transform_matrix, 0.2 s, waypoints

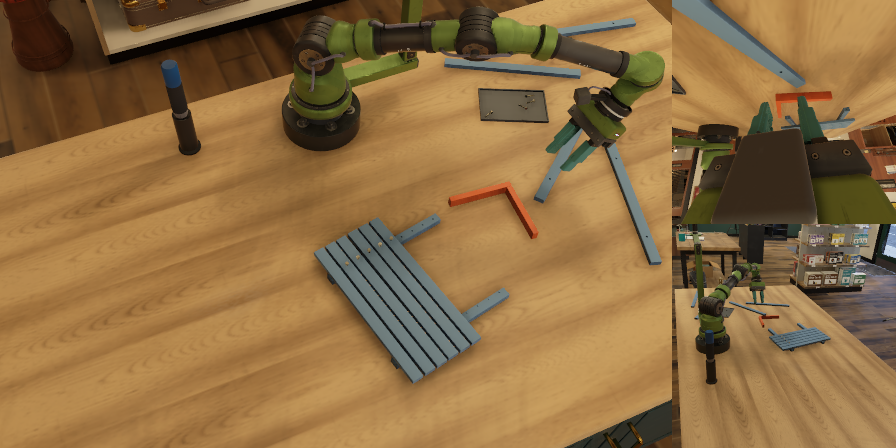R 339 373 81, -1 -56 -83, 100 7 -6, 38. Camera 1026 -385 1171, -53 22 -82, 38 92 -1
matrix: -0.085 0.996 -0.010 0.339 0.823 0.065 -0.565 0.373 -0.562 -0.056 -0.825 0.081; gripper: 0.038

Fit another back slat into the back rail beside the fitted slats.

matrix: -0.044 0.998 -0.036 0.301 0.852 0.019 -0.523 0.403 -0.522 -0.054 -0.852 0.081
